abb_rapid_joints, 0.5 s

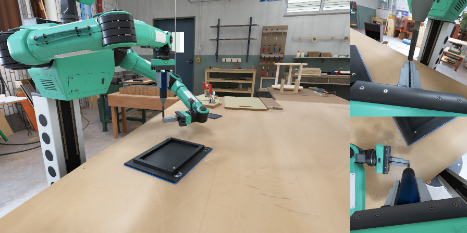R joints 98 -9 -88 92 -82 90 -53, 407 203 259, 0 0 -100, -42 -91 0, 34. L joints 48 51 -77 87 149 -96 69, 411 209 77, -71 -71 -6, -71 71 0, 2. Torso joints 609. Base. Camera 913 -687 391, -43 86 -28, 90 44 0
T_ROB_R: MoveAbsJ [98.3,-9.4,-88.2,92.1,-82.0,90.3,-53.5], vmax, fine, tool0;
T_ROB_R: g_MoveTo 34.4;
T_ROB_L: MoveAbsJ [47.9,50.8,-76.5,86.5,148.6,-95.9,68.5], vmax, fine, tool0;
T_ROB_L: g_MoveTo 1.7;
Set_torso [609.1];
Set_base [0.0,0.0,0.0];

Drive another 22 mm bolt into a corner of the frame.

T_ROB_R: MoveAbsJ [97.4,-9.3,-89.2,92.6,-83.0,89.3,-53.2], vmax, fine, tool0;
T_ROB_R: g_MoveTo 0.2;
T_ROB_L: MoveAbsJ [47.9,50.8,-76.5,86.6,148.8,-95.9,68.6], vmax, fine, tool0;
T_ROB_L: g_MoveTo 0.0;
